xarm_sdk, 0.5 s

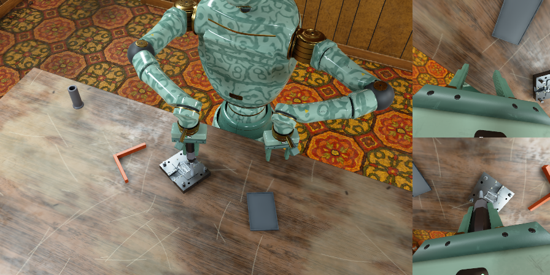R 560 -9 169, 0 0 -100, 34 -94 0, 29. L 427 260 122, 0 -1 -100, 51 -86 1, 56. Base. Camera 1304 407 1279, -57 -27 -77, -41 91 -2
right.set_servo_cartesian([559.5, -9.3, 169.1, 179.8, 0.0, 19.6])
right.set_gripper_position(224)
left.set_servo_cartesian([426.7, 259.8, 122.0, 179.6, 0.1, 30.5])
left.set_gripper_position(429)
base.move(0.0, 0.0, 0.0)

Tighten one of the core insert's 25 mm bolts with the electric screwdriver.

right.set_servo_cartesian([560.3, -9.2, 164.4, 179.9, 0.1, 19.6])
right.set_gripper_position(146)
left.set_servo_cartesian([426.9, 259.6, 121.9, 179.6, 0.2, 30.5])
base.move(0.2, 0.0, 0.0)
